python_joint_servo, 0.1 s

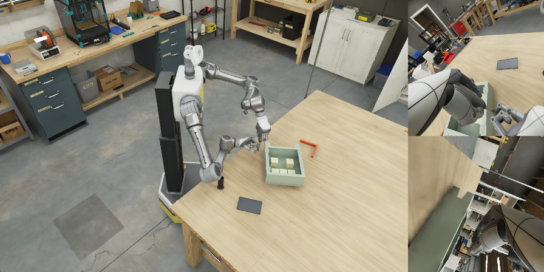R joints 24 53 -79 123 -51 -70 24, 524 -202 160, 84 -48 -26, 50 86 5, 0, tips 19 45 123, 20 56 123, 7 48 69, -11 46 61. L joints 74 15 -66 107 54 -77 43, 522 -202 282, -2 8 -100, -50 86 8, 21, tips 16 -31 133, 27 -67 134, 8 -70 134, -11 -46 60. Torso joints 772. Base. Camera 288 -1589 1554, -7 73 -68, 100 8 -1
right.servo_j([0.415, 0.930, -1.372, 2.142, -0.897, -1.217, 0.425])
right.gripper.move(0.000)
right.move_thumb(0.019, 0.045, 0.123)
right.move_index(0.020, 0.056, 0.123)
right.move_middle(0.007, 0.048, 0.069)
right.move_ring(-0.011, 0.046, 0.061)
left.servo_j([1.300, 0.259, -1.154, 1.866, 0.940, -1.344, 0.747])
left.gripper.move(0.021)
left.move_thumb(0.016, -0.031, 0.133)
left.move_index(0.027, -0.067, 0.134)
left.move_middle(0.008, -0.070, 0.134)
left.move_ring(-0.011, -0.046, 0.060)
torso.move(0.772)
base.move(0.000, 0.000, 0.000)

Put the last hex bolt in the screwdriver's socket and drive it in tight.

right.servo_j([0.412, 0.925, -1.373, 2.144, -0.899, -1.221, 0.421])
right.move_thumb(0.020, 0.049, 0.121)
right.move_index(0.021, 0.050, 0.120)
left.servo_j([1.301, 0.259, -1.154, 1.867, 0.942, -1.346, 0.748])
left.gripper.move(0.006)
left.move_thumb(0.010, -0.065, 0.119)
left.move_index(0.024, -0.055, 0.130)
left.move_middle(0.006, -0.051, 0.124)
left.move_ring(-0.011, -0.046, 0.061)
